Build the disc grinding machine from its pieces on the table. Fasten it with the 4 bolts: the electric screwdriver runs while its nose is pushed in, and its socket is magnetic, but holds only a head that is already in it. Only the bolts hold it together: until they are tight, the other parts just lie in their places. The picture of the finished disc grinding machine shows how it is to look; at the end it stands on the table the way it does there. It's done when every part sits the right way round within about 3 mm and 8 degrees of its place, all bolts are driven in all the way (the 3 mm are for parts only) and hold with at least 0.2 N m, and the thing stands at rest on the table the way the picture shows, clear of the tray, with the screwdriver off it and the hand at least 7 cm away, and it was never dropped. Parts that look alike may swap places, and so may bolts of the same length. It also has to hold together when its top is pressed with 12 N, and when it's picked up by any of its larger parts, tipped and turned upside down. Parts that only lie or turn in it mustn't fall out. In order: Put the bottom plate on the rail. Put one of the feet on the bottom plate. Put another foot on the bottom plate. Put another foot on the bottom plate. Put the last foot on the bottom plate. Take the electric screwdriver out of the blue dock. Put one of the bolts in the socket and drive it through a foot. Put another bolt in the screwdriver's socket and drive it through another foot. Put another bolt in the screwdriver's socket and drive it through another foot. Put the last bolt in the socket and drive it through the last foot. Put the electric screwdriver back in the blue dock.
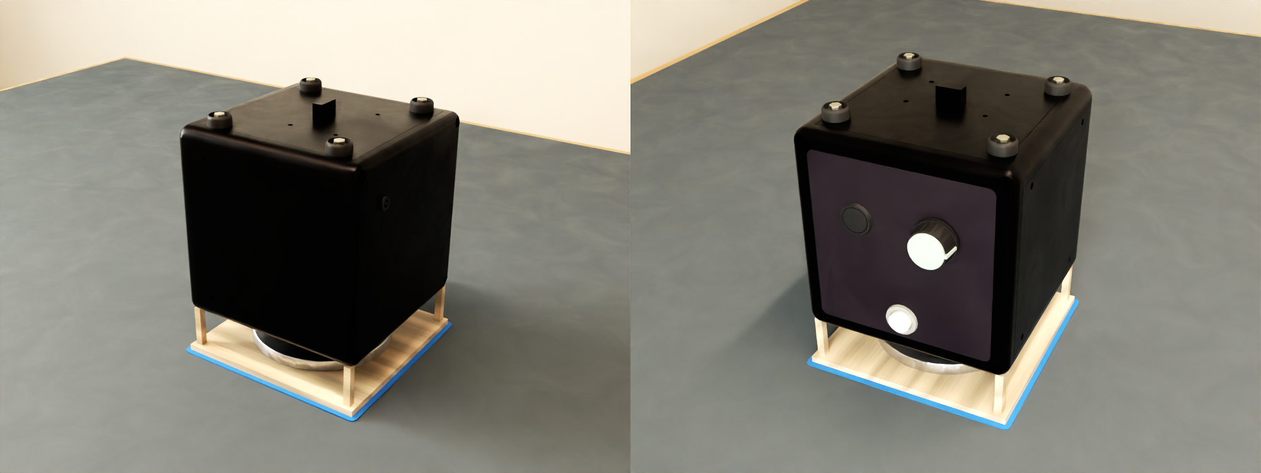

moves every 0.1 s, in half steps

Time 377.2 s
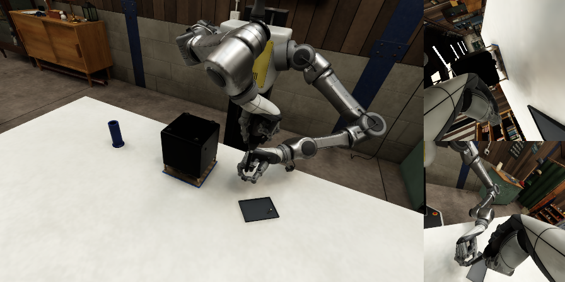C538 R536586365500600501598500519027t515527634i526570636m507570635r488547560e489549438 L536630365444527421582504443000t519453622i520443623m507452570r489455562e663611427

Rt503530490
Rt503530490
Rt503530490
Rt503530490
Rt503530490
Rt503530490
Rt503530490
Rt503530490
Rt503530490
Rt503530490
Rt503530490
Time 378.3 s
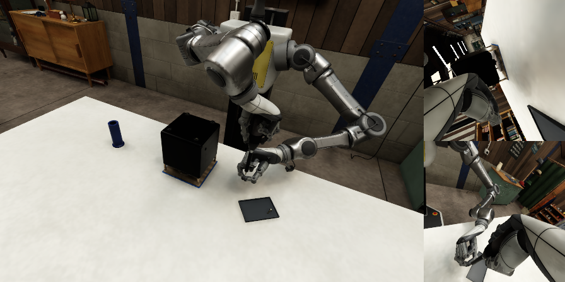C538 R536586365500600501598500519026t515527634i526570636m507570635r488547560e489549438 L536630365444527421582504443000t519453622i520443623m507452570r489455562e663611427

Rt504530490
Rt504530490
Rt504530490
Rt504530490
Rt504530490
Rt504530490
Rt504530490
Rt504530490
Rt504530490
Rt504530490
Rt504530490
Rt504530490
Rt504530490
Rt504530490
Rt504530490
Rt504530490
Rt504530490
Rt504530490
Rt504530490
Rt504530490
Rt504530490
Rt504530490
Rt504530490
Rt504530490
Rt504530490
Rt504530490
Rt504530490
Rt504530490
Rt504530490i497486496
Rt504530490
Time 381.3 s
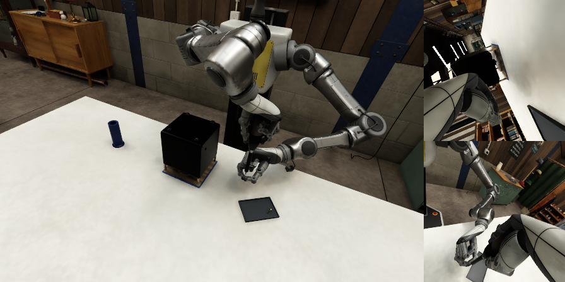C538 R536586365500600501598500519027t515527634i526570636m507570635r488547560e489549438 L536630365444527421582504443000t519453622i520443623m507452570r489455562e663611427

Rt504530490i497486495
Rt504530490
Rt504530490
Rt504530490
Rt504530490
Rt504530490
Rt504530490
Rt504530490
Rt504530490 Lt500496498
R499490508500502500500t504530490 L504500501t500499499i500502499m500500502r500500502
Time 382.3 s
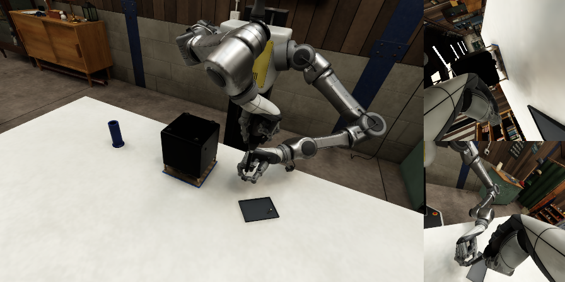C538 R536586365500600501598500519027t515527634i526570635m507570635r488547560e489549438 L536630365444527421582504443000t519453622i520443623m507452570r489455562e663611427

R496484509500504500500t504530490 L509500499t499505500i499496500r500501506
R495470513500510500500t504530490 L514498497510500502500t499509500i499492500m500500506r500503508
R493454519500518500500t504530490 L517498494520500503500t499509501i499492501r500502507
R488442526501524498500t504530490 L518498492534498506500t499506500
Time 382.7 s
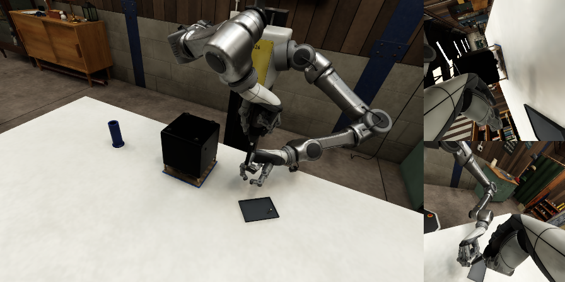C538 R535579367499600501600501509027t515527634i526570635m507570635r488547560e482549439 L540630364444535425582512444002t518462622i519436624m507452576r489457570e665606426

R484432532499528497500t504530490 L518498492546496509500m500500502
R478428543498532499500t504530490 L514498490554494510500m500500502
R471430553500536500500t504530490 L512496492558492511500m500500502
R466436558501536498500t504530490 L509494493559488509500m500500502
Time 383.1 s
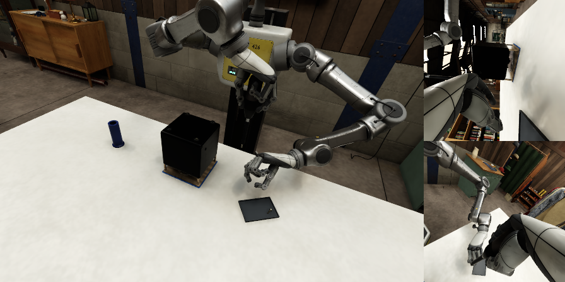C538 R530565376499600500599501484027t515527634i526570635m507570635r488547560e463546444 L543631362444559441583539460004t517464622i519435624m507452578r489457571e667593421

R460442560501536498500t504530490 L507494492559486507500
R455452562501536498500t504530490 L507496494558486505500m500500502
R452464565501538498500t504530490 L509498493557484502500
R448478564503538499500t504530490 L509498493557480502500m500501501
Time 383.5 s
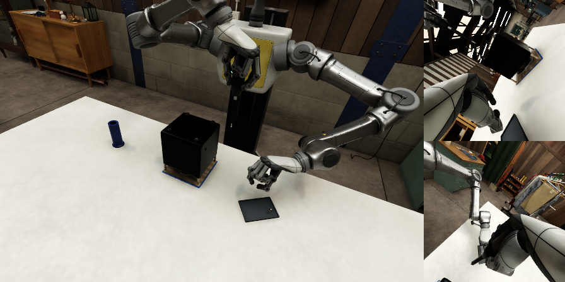C538 R521557390500600500590500456027t515527634i526570635m507570635r488547560e444543454 L545632361448578466584553491004t517464622i519435624m507452580r489457571e665580415

R445490561502536501500t504530490 L509496493556478500500
R451504552500534500500t504530490 L507498494555478497500
R455514545500532500500t504530490 L507498492553474494500
R465520532503526499500t504530490 L507500492552472492500e489490489
